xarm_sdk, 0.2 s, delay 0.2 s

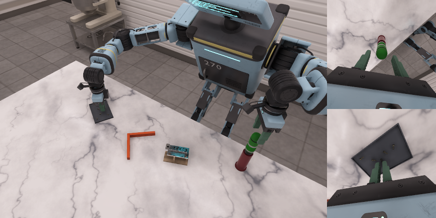R 548 -436 28, 0 0 -100, -76 -65 0, 8. L 431 275 230, 0 0 -100, -87 -50 0, 60. Base. Camera 990 261 798, -58 -40 -71, -58 81 1
right.set_servo_cartesian([547.6, -435.5, 28.3, -180.0, -0.2, -49.4])
right.set_gripper_position(60)
left.set_servo_cartesian([430.8, 275.4, 230.4, 179.9, -0.2, -60.1])
left.set_gripper_position(463)
base.move(0.0, 0.0, 0.0)

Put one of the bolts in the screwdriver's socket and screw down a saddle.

right.set_servo_cartesian([547.7, -435.5, 28.4, -180.0, -0.2, -49.4])
right.set_gripper_position(69)
left.set_servo_cartesian([431.8, 273.7, 176.1, 179.9, -0.2, -60.1])
